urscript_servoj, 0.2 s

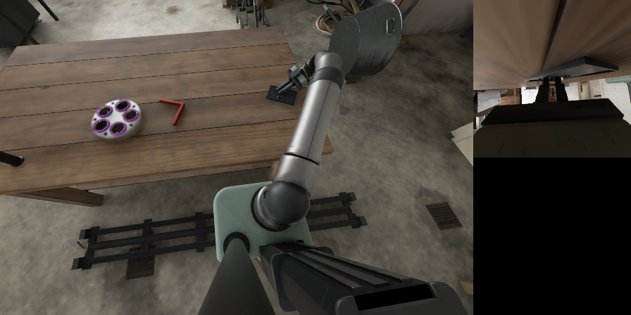R joints 31 73 2 45 38 105 42, 610 -169 18, -20 82 -53, -97 -24 0, 12. Torso joints 404. Base. Camera -9 142 632, 40 -5 -91, -13 -99 0
servoj([0.5353, 1.2703, 0.0372, 0.7887, 0.6642, 1.8384, 0.7390])
rq_move(227)
set_torso([0.404])
set_base([0.000, 0.000, 0.0000])

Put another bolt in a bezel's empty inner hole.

servoj([0.5330, 1.2674, 0.0345, 0.7929, 0.6607, 1.8328, 0.7390])
rq_move(255)
